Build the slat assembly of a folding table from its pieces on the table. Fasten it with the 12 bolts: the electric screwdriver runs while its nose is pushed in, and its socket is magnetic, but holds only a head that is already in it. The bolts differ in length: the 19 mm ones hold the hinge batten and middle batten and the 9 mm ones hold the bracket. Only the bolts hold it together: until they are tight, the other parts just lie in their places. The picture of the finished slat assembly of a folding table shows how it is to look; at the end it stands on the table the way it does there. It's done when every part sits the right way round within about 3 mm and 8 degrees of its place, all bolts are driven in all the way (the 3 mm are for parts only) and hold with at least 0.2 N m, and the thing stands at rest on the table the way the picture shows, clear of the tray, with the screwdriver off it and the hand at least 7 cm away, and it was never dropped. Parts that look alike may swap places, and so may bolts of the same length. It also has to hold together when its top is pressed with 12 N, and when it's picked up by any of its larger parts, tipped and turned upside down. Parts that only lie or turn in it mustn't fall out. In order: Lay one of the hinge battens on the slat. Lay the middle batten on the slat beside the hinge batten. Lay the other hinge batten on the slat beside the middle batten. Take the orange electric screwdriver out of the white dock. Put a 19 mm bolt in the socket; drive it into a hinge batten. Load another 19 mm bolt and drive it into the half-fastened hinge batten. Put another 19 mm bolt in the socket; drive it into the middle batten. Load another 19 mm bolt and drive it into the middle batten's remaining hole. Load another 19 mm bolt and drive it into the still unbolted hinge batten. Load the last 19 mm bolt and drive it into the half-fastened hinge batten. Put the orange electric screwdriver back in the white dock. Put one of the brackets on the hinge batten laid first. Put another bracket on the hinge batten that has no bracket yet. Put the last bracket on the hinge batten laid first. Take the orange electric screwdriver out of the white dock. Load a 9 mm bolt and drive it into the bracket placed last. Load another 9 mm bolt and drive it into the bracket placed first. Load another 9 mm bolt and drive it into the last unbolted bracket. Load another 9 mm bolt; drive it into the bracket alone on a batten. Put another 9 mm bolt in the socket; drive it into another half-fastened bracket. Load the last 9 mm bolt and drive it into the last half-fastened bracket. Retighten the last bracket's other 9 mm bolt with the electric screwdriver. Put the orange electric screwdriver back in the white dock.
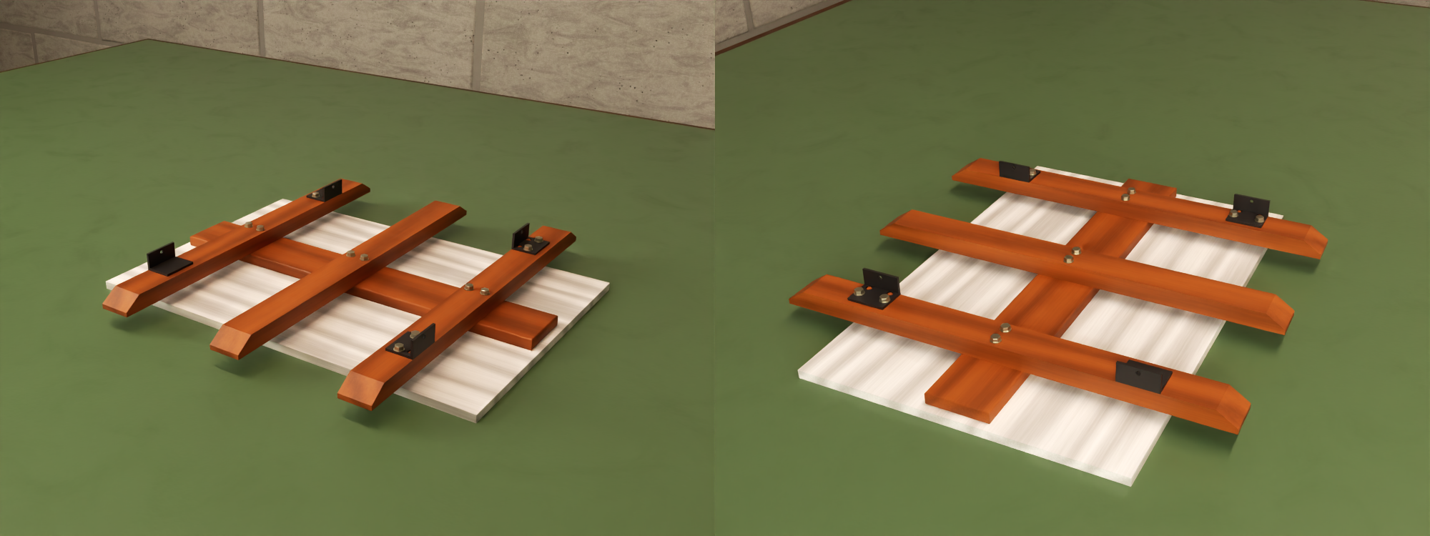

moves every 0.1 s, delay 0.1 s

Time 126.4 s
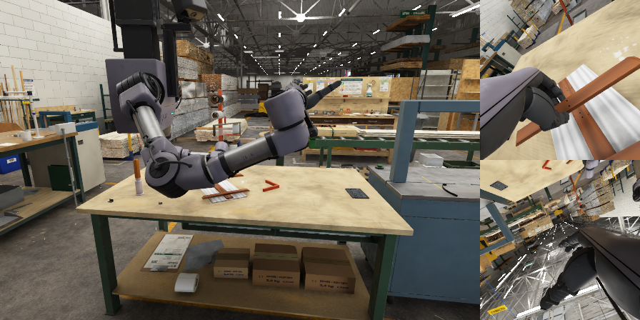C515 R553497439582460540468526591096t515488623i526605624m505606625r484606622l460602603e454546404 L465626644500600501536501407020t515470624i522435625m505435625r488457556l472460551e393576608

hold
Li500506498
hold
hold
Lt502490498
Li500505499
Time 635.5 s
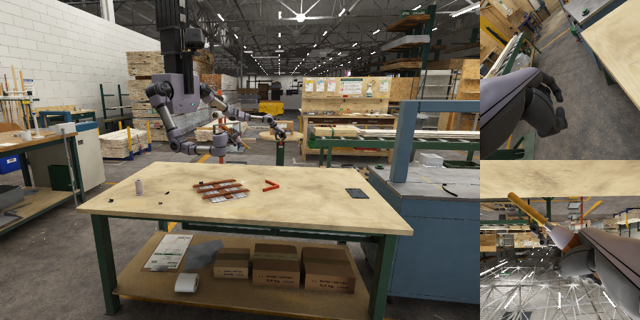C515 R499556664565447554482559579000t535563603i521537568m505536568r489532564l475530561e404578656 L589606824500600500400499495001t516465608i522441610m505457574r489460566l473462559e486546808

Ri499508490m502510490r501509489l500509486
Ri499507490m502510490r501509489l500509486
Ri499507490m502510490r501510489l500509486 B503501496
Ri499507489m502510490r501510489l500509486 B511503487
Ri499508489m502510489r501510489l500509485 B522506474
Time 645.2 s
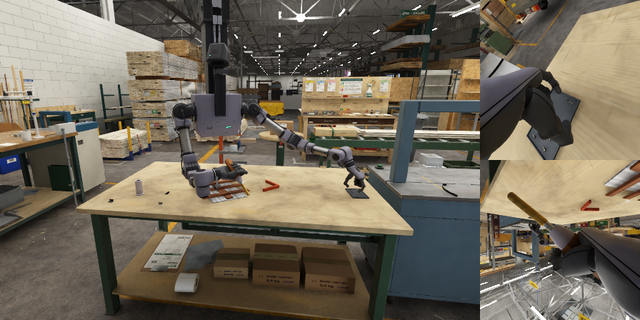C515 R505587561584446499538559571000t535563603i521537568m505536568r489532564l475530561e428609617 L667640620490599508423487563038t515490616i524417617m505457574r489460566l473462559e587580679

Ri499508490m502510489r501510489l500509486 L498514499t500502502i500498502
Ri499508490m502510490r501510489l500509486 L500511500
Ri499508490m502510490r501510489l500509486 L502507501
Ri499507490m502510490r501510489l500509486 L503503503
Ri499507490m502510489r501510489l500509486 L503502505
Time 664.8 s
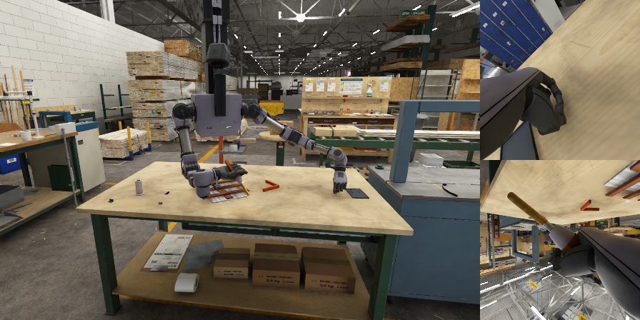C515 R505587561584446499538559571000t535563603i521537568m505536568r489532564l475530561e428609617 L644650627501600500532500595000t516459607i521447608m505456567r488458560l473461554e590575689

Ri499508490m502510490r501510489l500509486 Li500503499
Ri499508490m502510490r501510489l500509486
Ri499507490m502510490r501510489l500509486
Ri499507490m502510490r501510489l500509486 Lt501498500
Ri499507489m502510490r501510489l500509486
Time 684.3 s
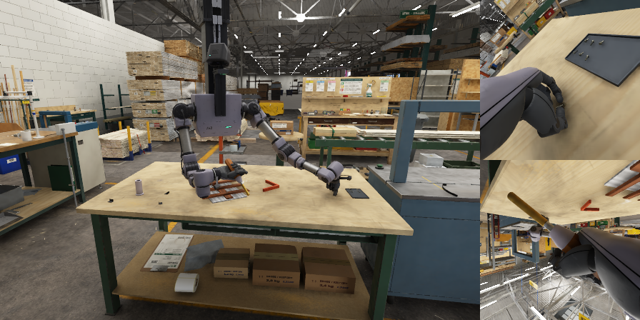C515 R505587561584446499538559571000t535563603i521537568m505536568r489532564l475530561e428609617 L643653627500600500467500406001t516465608i522442609m505456574r489460566l473463559e571591653

Ri499508490m502510490r501510489l500509486 L500502500
Ri499508490m502510489r501510489l500509486
Ri499508490m502510489r501510489l500509486 L500501499t500497499i500503499m500500499r500500499
Ri499507490m502510489r501510489l500509486 Lt501495498i500505498m500500497r500500497l500500498
Ri499507490m502510490r501510489l500509486 Lt501493498i500506497
Ri499508490m502510490r501510489l500509486 Li500505498m500500497r500500497l500500497
Ri499508490m502510490r501510489l500509486 Lt500496499m500500497r500500497
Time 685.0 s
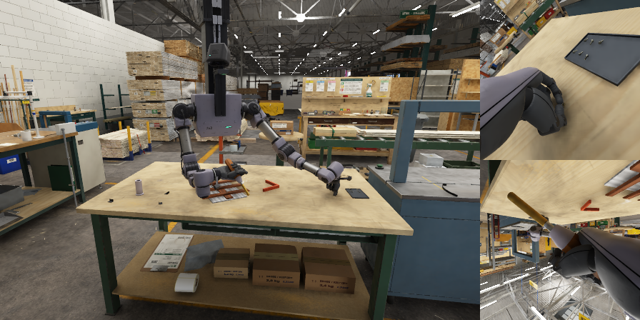C515 R505587561584446499538559571000t535563603i521537568m505536568r489532564l475530561e428609617 L643653626500600500467500406000t516460606i521447607m505456572r489460563l473463558e571591652

Ri499508490m502510490r501510489l500509486 L500500500m500500497l500500498
Ri499508490m502510490r501510489l500509486 Lt500498500i500503499m500500497r500500497l500500498
Ri499507490m502510490r501510489l500509486 L500501500t500499500i500502499m500500497l500500498
Ri499507490m502510490r501510489l500509486 L500502500m500500497r500499498l500499498
Ri499508490m502510489r501510489l500509486 Li500502499m500500499
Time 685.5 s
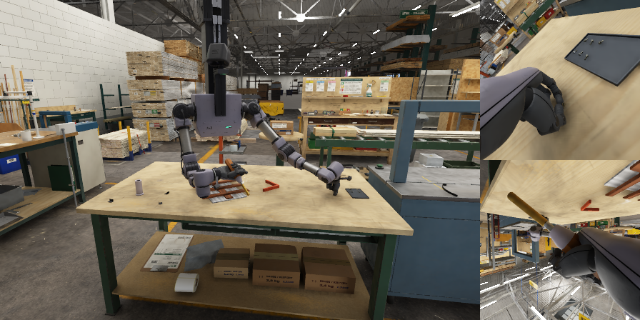C515 R505587561584446499538559571000t535563603i521537568m505536568r489532564l475530561e428609617 L643653626500600500467500406000t515459606i521447608m505456566r488459559l473462554e571591652

Ri499508490m502510489r501510489l500509486 Lr500499500l500499500
Ri499508490m502510489r501510489l500509486 L499501500
Ri499508490m502510490r501510489l500509486 Lm500500501r500500501
Ri499508490m502510490r501510489l500509486
Ri499507490m502510490r501510489l500509486
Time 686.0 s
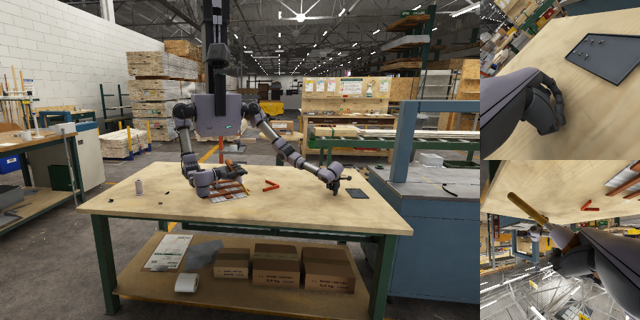C515 R505587561584446499538559571000t535563603i521537568m505536568r489532564l475530561e428609617 L643653627500600500467500406000t516459606i521447608m505456567r488459559l473461554e571591653

Ri499507490m502510490r501510489l500509486
Ri499508490m502510490r501510489l500509486 Lt501499500
Ri499508490m502510490r501510489l500509486
Ri499508490m502510490r501510489l500509486 Li500503499
Ri499507490m502510489r501510489l500509486
Ri499507490m502510489r501510489l500509486 L500497500
Ri499508490m502510489r501510489l500509486 L501485500
Ri499508490m502510490r501510489l500509486 L501473497500502500500t501498500
Ri499508490m502510490r501510489l500509486 L497466489500508500500
Ri499508490m502510490r501510489l500509486 L490470479500516501500
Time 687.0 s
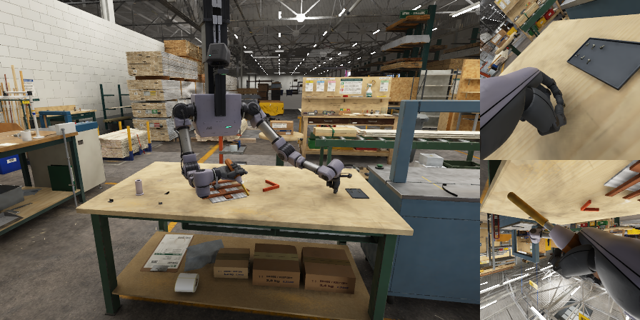C515 R505587561584446499538559571000t535563603i521537568m505536568r489532564l475530561e428609617 L643648626500600500466500406000t516460607i521448608m505456567r488459559l473461554e572592655

Ri499507490m502510490r501510489l500509486 L484482469500523501500i500503498
Ri499507490m502510490r501510489l500509486 L480491461500529500500
Ri499508490m502510490r501510489l500509486 L478495457500531500500
Ri499508490m502510490r501510489l500509486 L478494456500531500500
Ri499508490m502510489r501510489l500509486 L480493457500530500500
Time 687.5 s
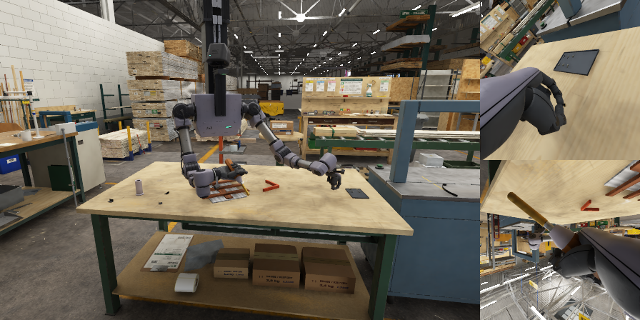C515 R505587561584446499538559571000t535563603i521537568m505536568r489532564l475530561e428609617 L636638610500600500431500428000t516460607i521448609m505456567r488459559l473461554e565597654

Ri499507490m502510489r501510489l500509486 L481492456500531500500
Ri499507490m502510489r501510489l500509486 L481493458500530500500
Ri499508490m502510490r501510489l500509486 L481494459499531500500
Ri499508490m502510490r501510489l500509486 L481494459499531500500
Ri499508490m502510490r501510489l500509486 L481494459499531500500
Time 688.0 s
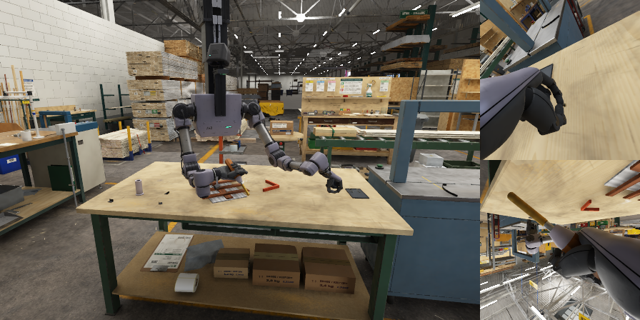C515 R505587561584446499538559571000t535563603i521537568m505536568r489532564l475530561e428609617 L626635589500600501404500474000t516460607i521448609m505456567r488459559l473461554e556600649

Ri499508490m502510490r501510489l500509486 L481493459499530500500
Ri499507490m502510490r501510489l500509486 L481492461500529500500
Ri499507490m502510490r501510489l500509486 L483492466500525500500
Ri499508490m502510490r501510489l500509486 L487495474499519500500
Ri499508490m502510489r501510489l500509486 L493497486499510500500
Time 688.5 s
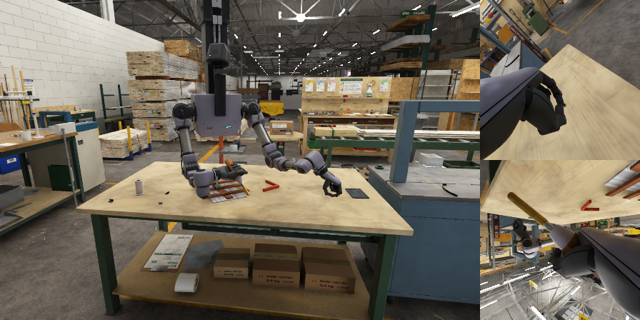C515 R505587561584446499538559571000t535563603i521537568m505536568r489532564l475530561e428609617 L617631569500600501403500525000t516460607i521448609m505456567r488459559l473461554e550600642

Ri499508490m502510489r501510489l500509486 L498499496
Ri499507490m502510490r501510489l500509486
Ri499508490m502510490r501510490l500509486
Ri499508490m502510490r501510490l500509486
R500497500i499508490m502510490r501510489l500509485 L500498500
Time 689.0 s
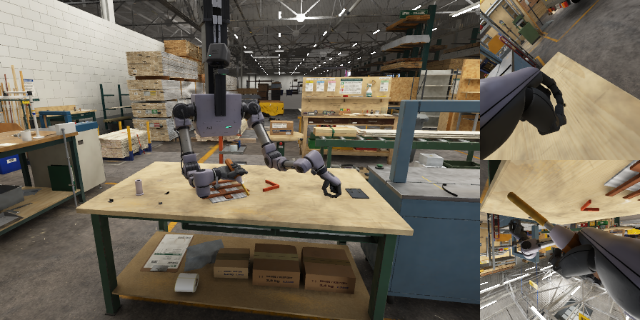C515 R505587561584446499538559571000t535563603i521537568m505536568r489532564l475530561e428609617 L615630565500600501406500533000t516460607i521448609m505456567r488459559l473461554e549599641

R500492500i499507490m502510489r501510489l500509485e500493500 L500493500e501493501
R500484500i499507489m502510489r501510489l500509486e500484500 L500485500e501484500
R501477499i499508490m502510489r501510489l500509486e500476500 L501477499e500476500
R501472499i499508490m502510490r501510489l500509486e500471500 L500473499e500471500
R501468500i499508490m502510490r501510489l500509486e500467500 L500469500e500468501
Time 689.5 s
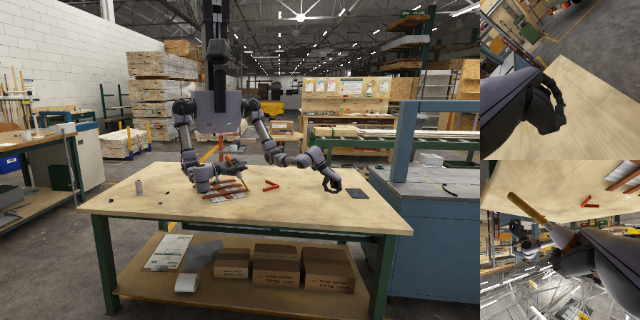C515 R505580561584446499538559571000t535563603i521537568m505536568r489532564l475530561e428604617 L615623565500600501406500533000t516460607i521448609m505456567r488459559l473461554e550594641

R500465500i499508490m502510490r501510489l500509486e500463501 L500466500e500464501
R500464500i499508490m502510490r501510489l500509486e499459501 L500464500e500459501
R500465499i499508490m502510490r501510489l500509486e499456502 L500466500e499457502
R500469500i499507490m502510489r501510489l500509486e498456503 L500470500e498457503
R500474500i499507490m502510489r501510489l500509485e498457504 L500475500e497459504
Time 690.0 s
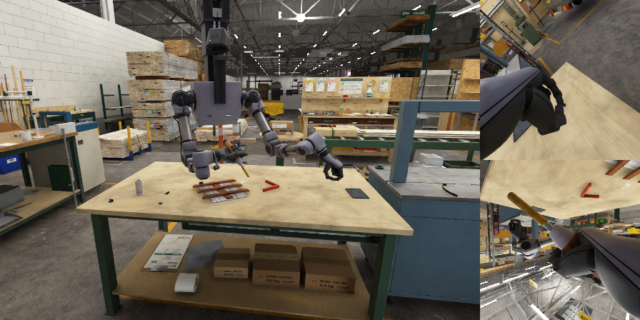C515 R505562560585447499538559571000t535563603i521537568m505536568r489532564l475530561e429591616 L615606565500600501406500533000t516460607i521448609m505456567r488459559l473461554e550581640

R500481500i499508490m502510489r501510489l500509485e497462504 L499481500e497463504
R500488500i499508490m502510490r501510489l500509486e497469504 L499488500e497471505
Ri499508490m502510490r501510489l500509486e498478504 Le497480504
Ri499507490m502510490r501510489l500509486
Ri499507490m502510490r501510489l500509486
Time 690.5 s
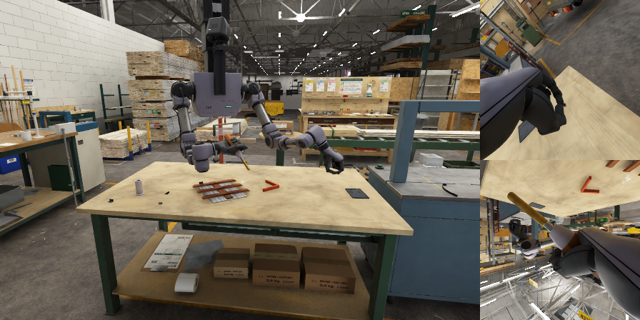C515 R505555561584446499538559571000t535563603i521537568m505536568r489532564l475530561e428579617 L615599565500600501406500533000t516460607i521448609m505456567r488459559l473461554e550569641

Ri499508490m502510490r501510489l500509486
Ri499508490m502510489r501510489l500509486 Li500504498
Ri499508490m502510489r501510489l500509486
Ri499507490m502510489r501510489l500509486 B499500502
Ri499507490m502510490r501510489l500509486 B493498509
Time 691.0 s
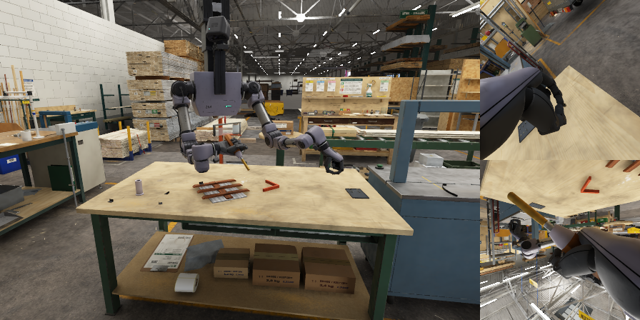C515 R505556561584446499538559571000t535563603i521537568m505536568r489532564l475530561e428578617 L615599565500600501406500533000t516460607i521448609m505456567r488459559l473461554e549568641

Ri499508490m502510490r501510489l500509486 Lt501497499 B484495520
Ri499508490m502510490r501510489l500509486 B474491533
Ri499508489m502510490r501510489l500509486 B466488544
Ri499507489m502510489r501510489l500509486 Li500504497 B458485555
Ri499507490m502510489r501510489l500509486 B451483564
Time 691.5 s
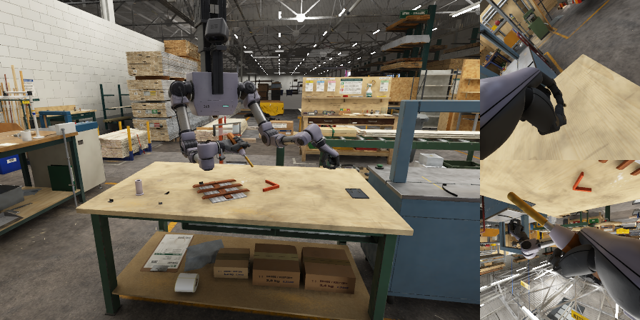C515 R509555575584446508531559574000t535563603i521537568m505536568r489532564l475530561e427578622 L618599591500600501403500523000t516460607i521448609m505456567r488459559l473461554e546568657

Ri499508490m502510490r501509489l500509486 B445480572
Ri499508490m502510490r501509489l500509486 B441478578
Ri499508490m502510490r501510489l500509486 B439477580
Ri499508490m502510490r501510489l500509486 B436476584
Ri499508490m502510490r501510489l500509486 B437476583
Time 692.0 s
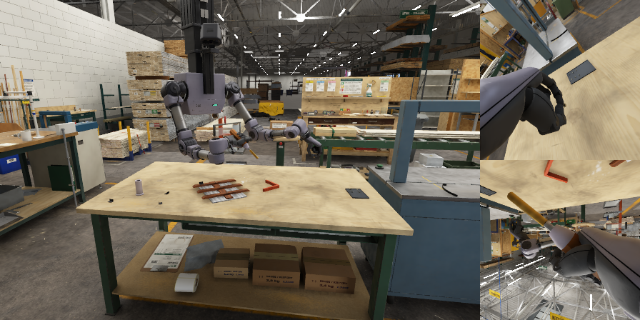C515 R512555619578446532508559580000t535563603i521537568m505536568r489532564l475530561e419578641 L612599666500600500400500494000t516460607i521449609m505456567r488459559l473461554e521568711

Ri499508490m502510490r501510489l500509486 B439476580
Ri499507490m502510489r501510489l500509486 Lt501498500 B442477577
Ri499507490m502510489r501510489l500509486 B448480569
Ri499508490m502510490r501510489l500509486 B453483562
Ri499508490m502510490r501510489l500509486 B460486553
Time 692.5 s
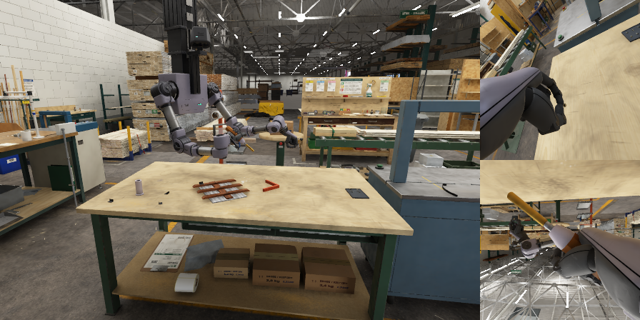C515 R505556653568446550488559580000t535563603i521537568m505536568r489532564l475530561e410578652 L590599723500600500405500470000t516459608i521449609m505456567r488459559l473461554e495568742

R501499499500500501500i499508490m502510490r501510489l500509486 B468489543
Ri499507490m502510490r501509489l500509486 B477493531
R502498499i499507490m502510490r501509489l500509486 B486496518
Ri499508490m502510490r501510489l500509486
Ri499508490m502510490r501510489l500509486
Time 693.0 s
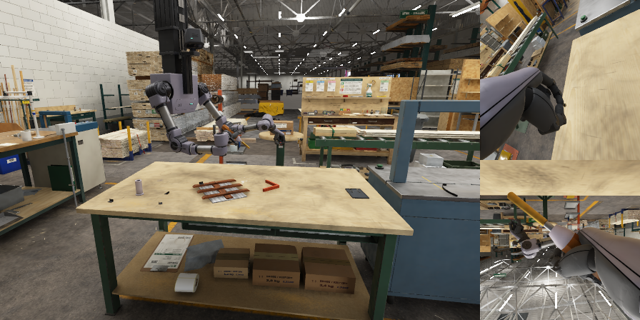C515 R498555670562446557479559578000t535563603i521537568m505536568r489532564l475530561e404578658 L575599749500600500409500459000t516459608i521449609m505456567r488459559l473461554e475568759

Ri499508490m502510490r501510489l500509486
Ri499507490m502510490r501510489l500509486
Ri499507490m502510489r501510489l500509486
R500499500499500500500i499508490m502510489r501510489l500509486
Ri499508490m502510490r501510489l500509486
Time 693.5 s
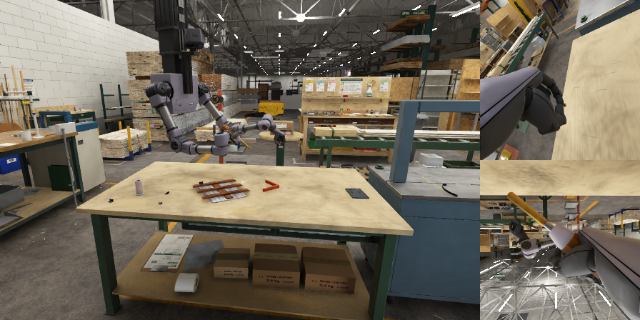C515 R499555669562446557479559578000t535563603i521537568m505536568r489532564l475530561e404578658 L575599748500600501409500459000t516459608i521449609m505456567r488459559l473461554e475568758

Ri499508490m502510490r501510489l500509486
Ri499508490m502510490r501510489l500509486
Ri499507490m502510490r501510489l500509486
Ri499507490m502510490r501510489l500509486
Ri499508490m502510490r501510489l500509486
Ri499508490m502510490r501510489l500509486
Ri499508490m502510490r501510489l500509486
Ri499508490m502510490r501510489l500509486
R499505501500500501500i499508490m502510490r501510489l500509486 L497501495498502500500
R496514502501500503500i499508490m502510490r501510489l500509486 L490502486494505500500
R492526506503500506500i499508490m502510490r501510489l500509486 L481506476489509500500
R491536509504500508500i499507490m502510489r501510489l500509486 L473510468485512501500
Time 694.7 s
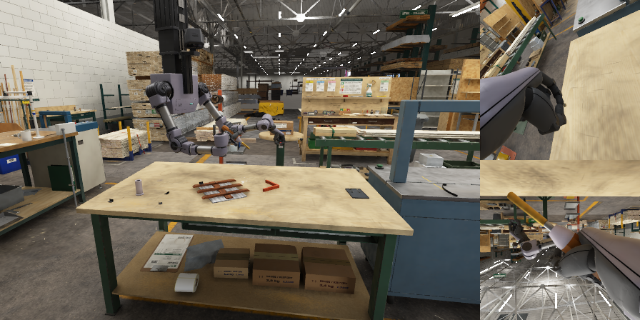C515 R498558670562447557479558578000t535563603i521537568m505536568r489532564l475530561e403578658 L574599746500600497408499462000t516459608i521449609m505456567r488459559l473461554e474569759

R491541511504500508500i499508490m502510489r501510489l500509486 L470513464483514501500
R490543511504500509500i499508490m502510490r501510489l500509486 L470513461481515501500
R494537508503500507500i499508490m502510490r501510489l500509486 L470513460481515501500
R503530504502500505500i499508490m502510490r501510489l500509486 L469513459482515501500
R508519501i499508490m502510490r501510489l500509486 L468513458482514501500
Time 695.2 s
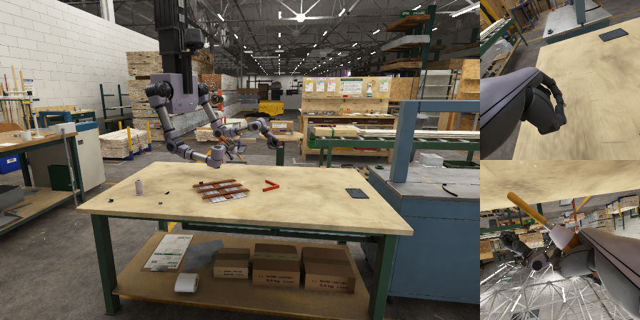C515 R493578674569451553472549582000t535563603i521537568m505536568r489532564l475530561e396581662 L559605726495595470401490486000t516459608i521449609m505456567r488459559l473461554e461576762

R506508500i499507490m502510490r501510489l500509486 L469513459481514501500
Ri499507490m502510490r501510489l500509486 L469514462481515501500
Ri499508490m502510490r501510489l500509486 L469515462481515501500
Ri499508490m502510490r501510489l500509486 L469515461481515501500
Ri499508490m502510490r501510489l500509486 L469514461481514501500
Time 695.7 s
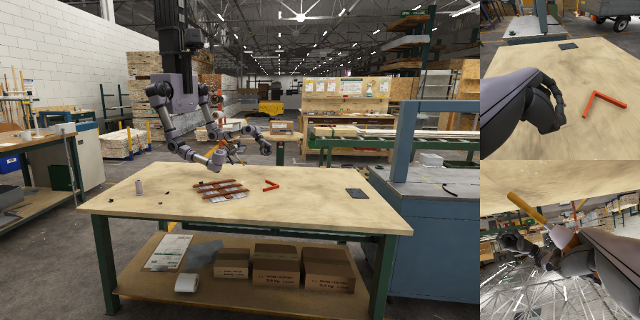C515 R495583675570452553471548583000t535563603i521537568m505536568r489532564l475530561e398580662 L543612705483581444402490515000t516459608i521449609m505456567r488459559l473461554e450581762

Ri499508490m502510490r501510489l500509486 L469515460481515500500
Ri499508490m502510490r501510489l500509486 L469516460481515500500
Ri499508490m502510490r501510489l500509486 L471516459482514501500
Ri499508490m502510490r501510489l500509486 L473514458482514501500
Ri499508490m502510490r501510489l500509486 L472514456481515501500
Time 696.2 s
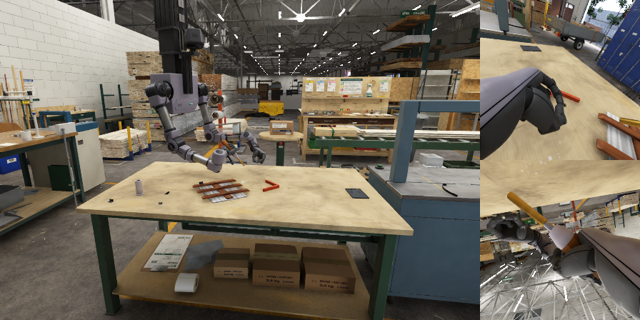C515 R495583674570452553471548583000t535563603i521537568m505536568r489532564l475530561e398580662 L527619684466561428409498541000t516459608i521449609m505456567r488459559l473461554e445582759

Ri499508490m502510490r501510489l500509486 L471514458481515501500
Ri499508490m502510490r501510489l500509486 L472507465484512501500
Ri499508490m502510490r501510489l500509486 L474495477490508500500
Ri499508490m502510489r501510489l500509486 L481490489495504500500
Ri499508490m502510489r501510489l500509486 L490494496
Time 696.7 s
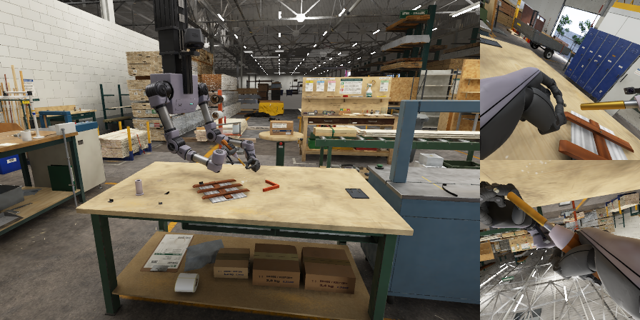C515 R496583674570452553471548583000t535563603i521537568m505536568r489532564l475530561e398580662 L511621665449540424420512559000t516459608i521449609m505456567r488459559l473461554e447580751

Ri499508490m502510490r501510489l500509486
Ri499508490m502510490r501510489l500509486 L501498500
Ri499508490m502510490r501510489l500509486
Ri499508490m502510490r501510489l500509486
Ri499508490m502510490r501510489l500509486 L500501500
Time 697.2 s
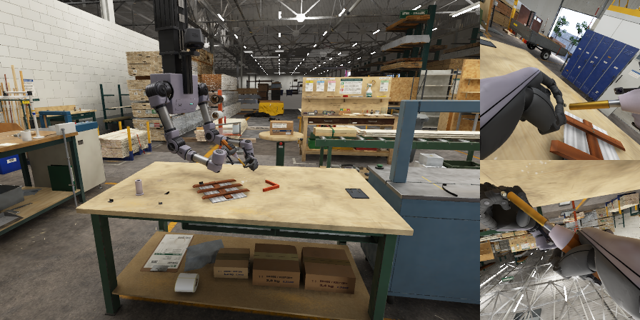C515 R495583674570452553471548583000t535563603i521537568m505536568r489532564l475530561e398580662 L509620664448539424421512560000t516459608i521449609m505456567r488459559l473461554e446581751

Ri499508490m502510490r501510489l500509486
Ri499508490m502510490r501510489l500509486
Ri499508490m502510490r501510489l500509486
Ri499508490m502510490r501510489l500509486
Ri499508490m502510490r501510489l500509486
Ri499508490m502510490r501510489l500509486
Ri499508490m502510490r501510489l500509486
Ri499508490m502510490r501510489l500509486 Lt500498500
Ri499508490m502510490r501510489l500509486
Ri499508490m502510489r501510489l500509486
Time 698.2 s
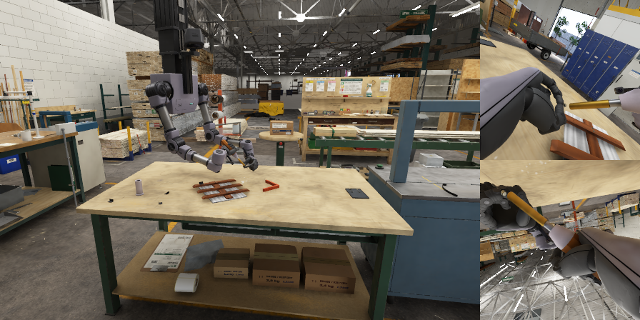C515 R495583674570452553471548583000t535563603i521537568m505536568r489532564l475530561e398580662 L509620664448539424421512560000t516459608i521449609m505456567r488459559l473461554e447581751

Ri499508490m502510489r501510489l500509486
Ri499508490m502510490r501510489l500509486
Ri499508490m502510490r501510489l500509486
Ri499508490m502510490r501510489l500509486
Ri499508490m502510490r501510489l500509486
Ri499508490m502510490r501510489l500509486
Ri499508490m502510490r501510489l500509486
Ri499508490m502510490r501510489l500509486
Ri499508490m502510490r501510489l500509486
Ri499508490m502510490r501510489l500509486
Ri499508490m502510490r501510489l500509486
Ri499508490m502510490r501510489l500509486
Ri499508490m502510490r501510489l500509486
Ri499508490m502510490r501510489l500509486
Ri499508490m502510490r501510489l500509486
Ri499508490m502510490r501510489l500509486
Ri499508490m502510489r501510489l500509486
Ri499508490m502510489r501510489l500509486
Ri499508490m502510490r501510489l500509486
Ri499508490m502510490r501510489l500509486
Ri499508490m502510490r501510489l500509486
Ri499508490m502510490r501510489l500509486
Ri499508490m502510490r501510489l500509486
Ri499508490m502510490r501510489l500509486
Ri499508490m502510490r501510489l500509486
Ri499508490m502510490r501510489l500509486
Ri499508490m502510490r501510489l500509486
Ri499508490m502510490r501510489l500509486
Ri499508490m502510490r501510489l500509486
Ri499508490m502510490r501510489l500509486
Ri499508490m502510490r501510489l500509486
Ri499508490m502510490r501510489l500509486
Ri499508490m502510490r501510489l500509486
Ri499508490m502510490r501510489l500509486
Ri499508490m502510490r501510489l500509486
Ri499508490m502510489r501510489l500509486
Ri499508490m502510489r501510489l500509486
Ri499508490m502510490r501510489l500509486
Ri499508490m502510490r501510489l500509486
Ri499508490m502510490r501510489l500509486
Ri499508490m502510490r501510489l500509486
Ri499508490m502510490r501510489l500509486
Ri499508490m502510490r501510489l500509486
Ri499508490m502510490r501510489l500509486
Ri499508490m502510490r501510489l500509486
Ri499508490m502510490r501510489l500509486
Ri499508490m502510490r501510489l500509486
Ri499508490m502510490r501510489l500509486
Ri499508490m502510490r501510489l500509486
Ri499508490m502510490r501510489l500509486
Ri499508490m502510490r501510489l500509486
Ri499508490m502510490r501510489l500509486 Lt501498499
Ri499508490m502510490r501510489l500509486
Ri499508490m502510490r501510489l500509486
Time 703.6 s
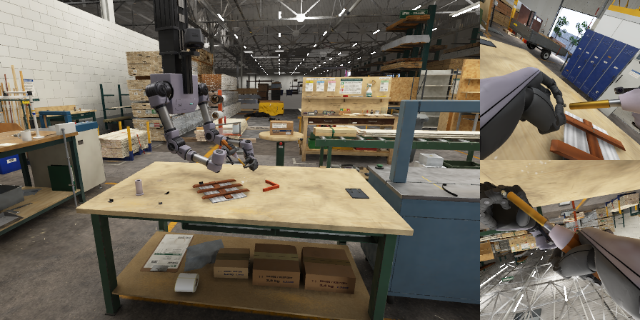C515 R495583674570452553471548583000t535563603i521537568m505536568r489532564l475530561e398580662 L509620664448539424421512560000t516459608i521449609m505456567r488459559l473461554e447581751

Ri499508490m502510489r501510489l500509486
Ri499508490m502510489r501510489l500509486
Ri499508490m502510490r501510489l500509486
Ri499508490m502510490r501510489l500509486
Ri499508490m502510490r501510489l500509486
Ri499508490m502510490r501510489l500509486
Ri499508490m502510490r501510489l500509486
Ri499508490m502510490r501510489l500509486
Ri499508490m502510490r501510489l500509486
Ri499508490m502510490r501510489l500509486
Ri499508490m502510490r501510489l500509486
Ri499508490m502510490r501510489l500509486 L500499500499500499500
R501498498503504500500i499508490m502510490r501510489l500509486 L499499499492500496500
R501496496507508500500i499508490m502510490r501510489l500509486 L498500499485500493500
R501496495510511500500i499508490m502510490r501510489l500509486 L497500500481499491500
R501497495509511500500i499508490m502510490r501510489l500509486 L497499500481499491500
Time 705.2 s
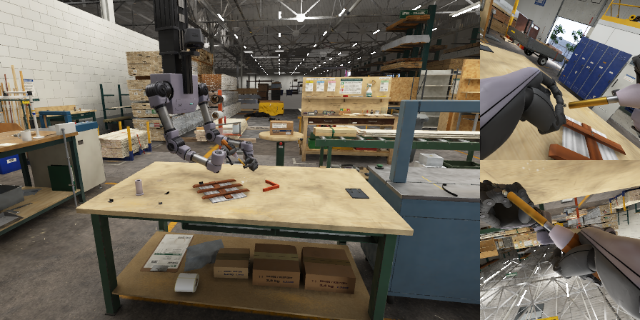C515 R496582673572449547475544586000t535563603i521537568m505536568r489532564l475530561e397581663 L509620664450533420422522558000t516459607i521449609m505456567r488459559l473461554e448580752

R501498496505507500500i499508490m502510490r501510489l500509486 L499499500488499494500
Ri499508490m502510490r501510489l500509486 L501499499495499497500
Ri499508490m502510490r501510489l500509486
Ri499508490m502510490r501510489l500509486
Ri499508490m502510490r501510489l500509486
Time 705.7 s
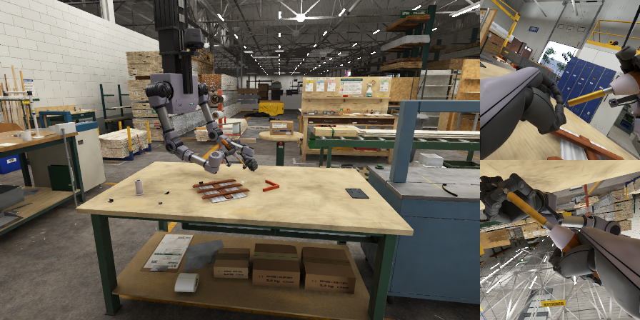C515 R496581671576445535484537592000t535563603i521537568m505536568r489532564l475530561e394582667 L508619663454523414424539551000t516459607i521449609m505456567r488459559l473461554e453579753

Ri499508490m502510489r501510489l500509486
R500499500i499508490m502510489r501510489l500509486
Ri499508490m502510490r501510489l500509486
Ri499508490m502510490r501510489l500509486
Ri499508490m502510490r501510489l500509486
Ri499508490m502510490r501510489l500509486
Ri499508490m502510490r501510489l500509486
Ri499508490m502510490r501510489l500509486 L499499500
Ri499508490m502510490r501510489l500509486 L497497499499501500500
Ri499508490m502510490r501510489l500509486 L496497499
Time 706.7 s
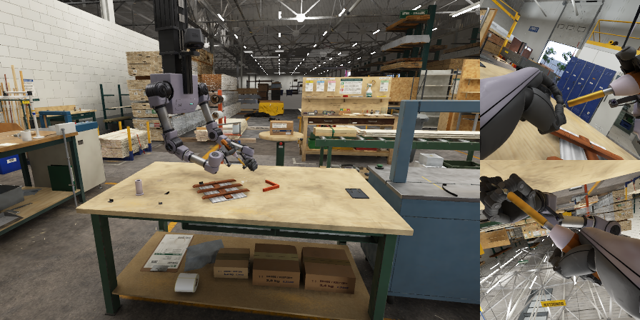C515 R496581671576445535484537592000t535563603i521537568m505536568r489532564l475530561e393582667 L508619663454523414424539552000t516459607i521449609m505456567r488459559l473461554e453579753

Ri499508490m502510490r501510489l500509486 L497497498
Ri499508490m502510490r501510489l500509486 L498498499
Ri499508490m502510490r501510489l500509486 L499498499500500501500t501499500
Ri499508490m502510490r501510489l500509486
R501499500501500500500i499508490m502510490r501510489l500509486 L501498499
